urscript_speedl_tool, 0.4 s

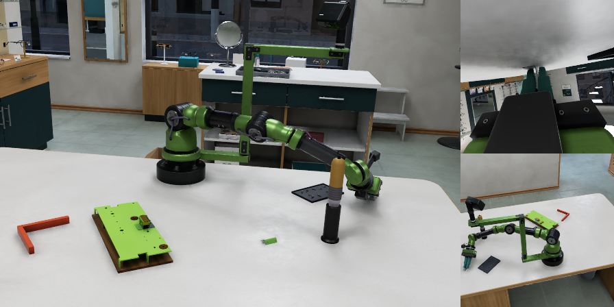R 474 591 1477, 43 56 71, -86 0 52, 8. Camera 612, 1 31 95, 100 -4 0

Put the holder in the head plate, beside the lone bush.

speedl(in_tool([-0.006, 0.002, -0.004, -0.01, -0.01, 0.01]), a=5)
rq_move(254)
